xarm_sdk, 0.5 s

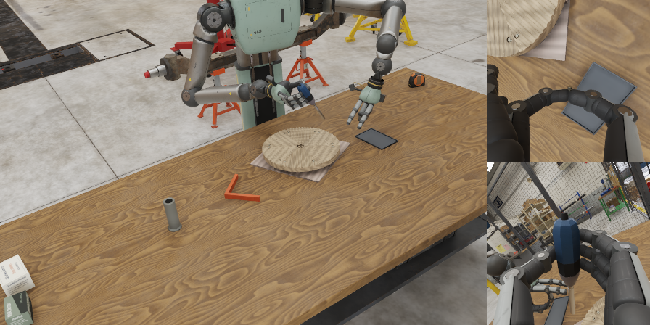R 563 -15 1035, 85 50 15, 50 -71 -49, 24, tips 0 -23 145, 23 20 147, 0 19 146, -23 19 146. L 554 229 854, 3 -36 -93, -64 71 -29, 0, tips 0 8 129, 23 -92 137, 0 -6 131, -23 -92 137. Base. Camera 2112 -591 1801, -83 17 -53, 27 96 -11
right.set_servo_cartesian([562.5, -14.6, 1035.0, -72.5, -59.2, -75.1])
right.set_gripper_position(164)
right.move_thumb(0.0, -22.8, 144.6)
right.move_index(23.0, 19.6, 146.7)
right.move_middle(0.0, 19.3, 145.9)
right.move_ring(-23.0, 19.0, 145.6)
left.set_servo_cartesian([554.2, 229.1, 854.2, -162.8, -12.0, -141.4])
left.set_gripper_position(0)
left.move_thumb(0.0, 7.8, 128.5)
left.move_index(23.0, -91.9, 137.3)
left.move_middle(0.0, -5.5, 130.5)
left.move_ring(-23.0, -91.6, 137.4)
base.move(0.0, 0.0, 0.0)

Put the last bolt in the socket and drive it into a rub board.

right.set_servo_cartesian([562.6, -14.5, 1035.4, -72.5, -59.1, -75.1])
right.set_gripper_position(64)
right.move_thumb(0.0, 8.2, 130.1)
right.move_index(23.0, 2.4, 140.3)
right.move_middle(0.0, 0.2, 138.0)
right.move_ring(-23.0, -0.8, 137.9)
left.set_servo_cartesian([549.5, 177.1, 868.1, -162.4, -35.7, -106.0])
left.move_thumb(0.0, 4.3, 126.4)
left.move_index(23.0, -93.7, 136.3)
left.move_middle(0.0, -0.9, 127.9)
left.move_ring(-23.0, -91.6, 137.5)
base.move(0.1, -0.1, 0.0)
